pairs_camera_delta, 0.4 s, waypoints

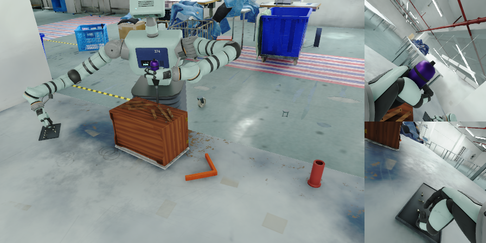R -708 29 1513, 37 76 53, 26 47 -85, 3, tips 15 28 90, 15 51 91, 5 37 62. L -159 -218 1186, -89 -25 37, 45 -47 76, 0, tips 10 -35 97, 17 -28 98, 5 -37 69. Base. Camera 750, -4 -87 -49

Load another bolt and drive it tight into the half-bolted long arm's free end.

R: position x=+5 y=+11 z=+8 rotation rx=+0.1 ry=+0.8 rz=+0.4 grip=-1 thumb thumb_x=+0 thumb_y=+0 thumb_z=+0 index index_x=+0 index_y=+0 index_z=+0 middle middle_x=+0 middle_y=-1 middle_z=+0 | L: position x=+0 y=+0 z=+0 rotation rx=-0.1 ry=+0.1 rz=-0.1 thumb thumb_x=+16 thumb_y=-18 thumb_z=-7 index index_x=+4 index_y=+19 index_z=-15 middle middle_x=+0 middle_y=+1 middle_z=-7 | base forward=+0 left=+0 turn_left=+0.0
